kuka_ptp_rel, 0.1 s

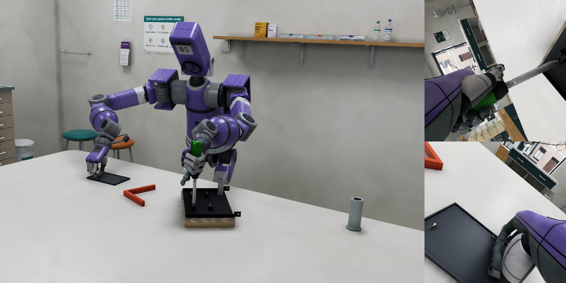R joints 99 58 -82 105 38 -58 63, 589 -239 758, 6 0 -100, 100 -4 6, 0, tips 17 41 105, 20 50 107, 6 45 63, -10 44 55. L joints 104 25 -54 50 12 -39 -33, 839 311 929, 59 73 -33, -75 65 10, 0, tips 66 -95 79, 21 -31 72, 5 -28 60, -10 -25 54. Torso joints 312. Base. Camera 2004 725 1324, -92 -31 -23, -33 94 4

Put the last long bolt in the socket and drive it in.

; hold
